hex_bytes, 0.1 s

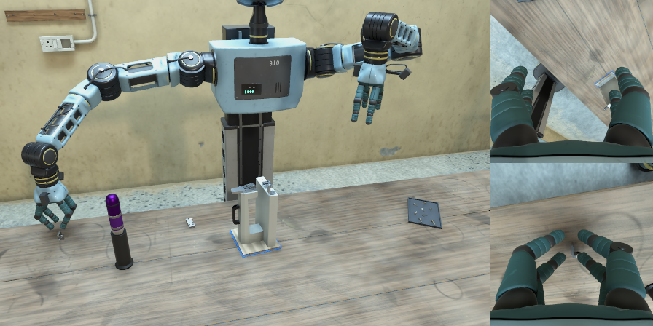R -555 669 908, 1 100 0, 100 -1 8, 16, tips 19 -16 131, 19 16 131, -19 17 131, -19 -17 131. L 336 347 977, 0 100 0, -46 0 -89, 112, tips 19 66 131, 19 -66 131, -19 -66 131, -19 66 131. Base. Camera 709, 0 46 89, 100 0 0

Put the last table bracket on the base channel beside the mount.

80C80183E8007FD811DA0800800800800800800800800800800800800800800800800800800000800800800800800800800800800800800800800800800
